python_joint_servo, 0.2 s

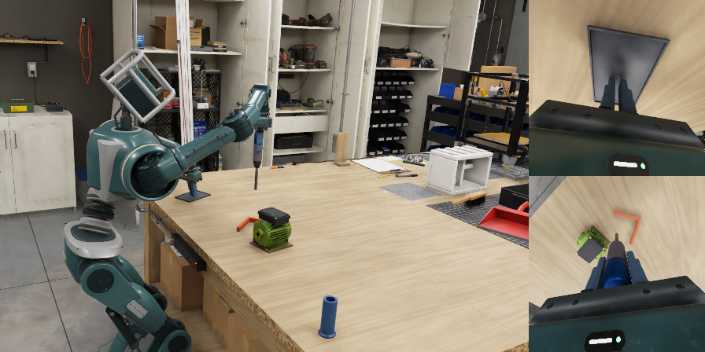R joints 118 9 -95 58 -66 104 -109, 520 -45 350, 0 0 -100, 34 94 0, 35. L joints 86 76 -105 102 -107 62 -127, 451 435 20, 23 9 -97, -37 93 0, 8. Torso joints 318. Base. Camera -415 -1737 795, 48 83 -28, 87 -48 6
right.servo_j([2.057, 0.156, -1.652, 1.014, -1.155, 1.822, -1.909])
right.gripper.move(0.035)
left.servo_j([1.495, 1.330, -1.841, 1.779, -1.873, 1.082, -2.212])
left.gripper.move(0.008)
torso.move(0.318)
base.move(0.000, 0.000, 0.000)

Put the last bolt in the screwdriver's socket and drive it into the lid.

right.servo_j([2.058, 0.154, -1.651, 1.011, -1.154, 1.824, -1.910])
right.gripper.move(0.000)
left.servo_j([1.486, 1.326, -1.844, 1.773, -1.878, 1.070, -2.209])
left.gripper.move(0.009)
